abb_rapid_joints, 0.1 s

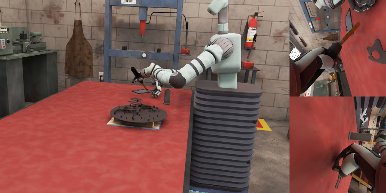R joints 31 31 -33 92 94 -71 -93, 477 -71 6, 57 32 -75, -59 80 -11, 0, tips 15 35 89, 16 46 91, 5 38 53. L joints 50 34 -50 96 33 -43 -7, 597 33 121, 75 4 -66, -20 97 -17, 0, tips 15 -58 96, 18 -62 105, 4 -31 101. Torso joints 241. Base. Camera 215 1853 501, 16 -96 -25, -98 -17 5
T_ROB_R: MoveAbsJ [30.7,30.6,-33.3,92.2,93.8,-71.0,-92.8], vmax, fine, tool0;
T_ROB_R: g_MoveTo 0.0;
T_ROB_R: Set_thumb [15.4,34.7,89.4];
T_ROB_R: Set_index [15.7,45.7,90.7];
T_ROB_R: Set_middle [5.5,38.0,52.7];
T_ROB_L: MoveAbsJ [49.8,34.1,-50.2,95.7,32.5,-42.6,-7.0], vmax, fine, tool0;
T_ROB_L: g_MoveTo 0.0;
T_ROB_L: Set_thumb [14.6,-57.9,96.0];
T_ROB_L: Set_index [18.0,-61.9,105.3];
T_ROB_L: Set_middle [4.3,-31.3,101.0];
Set_torso [241.1];
Set_base [0.0,0.0,0.0];

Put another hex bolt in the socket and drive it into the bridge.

T_ROB_R: MoveAbsJ [30.6,30.3,-33.4,91.7,93.7,-70.8,-93.3], vmax, fine, tool0;
T_ROB_R: Set_thumb [16.2,39.2,86.9];
T_ROB_R: Set_index [16.8,42.2,89.0];
T_ROB_R: Set_middle [5.5,38.0,52.6];
T_ROB_L: MoveAbsJ [48.8,31.4,-51.2,93.2,30.8,-39.4,-8.0], vmax, fine, tool0;
T_ROB_L: Set_thumb [18.5,-79.0,78.9];
T_ROB_L: Set_index [17.0,-53.6,103.9];
T_ROB_L: Set_middle [5.2,-25.9,98.3];
